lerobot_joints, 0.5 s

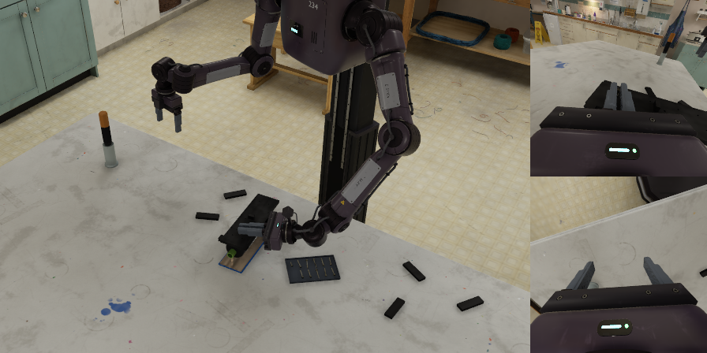R joints 0 11 6 96 61 -102 106, 404 -379 152, 1 -1 -100, -12 99 -1, 90. L joints 21 43 -76 60 26 44 -121, 505 181 114, 61 -78 -13, -78 -62 8, 6. Torso joints 889. Base. Camera 1302 1258 1332, -50 -62 -61, -78 62 1
{"right_j1.pos": -0.5, "right_j2.pos": 10.8, "right_j3.pos": 5.9, "right_j4.pos": 95.6, "right_j5.pos": 61.5, "right_j6.pos": -101.9, "right_j7.pos": 106.0, "right_grip.pos": 82, "left_j1.pos": 21.1, "left_j2.pos": 43.0, "left_j3.pos": -75.9, "left_j4.pos": 60.1, "left_j5.pos": 25.9, "left_j6.pos": 44.1, "left_j7.pos": -121.4, "left_grip.pos": 5, "t1.pos": 888.7, "forward.pos": 0.0, "left.pos": 0.0, "turn_left.pos": 0.0}

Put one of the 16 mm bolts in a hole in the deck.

{"right_j1.pos": -0.3, "right_j2.pos": 10.8, "right_j3.pos": 5.8, "right_j4.pos": 95.3, "right_j5.pos": 61.4, "right_j6.pos": -102.0, "right_j7.pos": 106.1, "right_grip.pos": 82, "left_j1.pos": 21.1, "left_j2.pos": 42.1, "left_j3.pos": -75.8, "left_j4.pos": 58.7, "left_j5.pos": 25.8, "left_j6.pos": 44.6, "left_j7.pos": -121.3, "left_grip.pos": 3, "t1.pos": 888.4, "forward.pos": 0.0, "left.pos": -0.1, "turn_left.pos": 0.0}
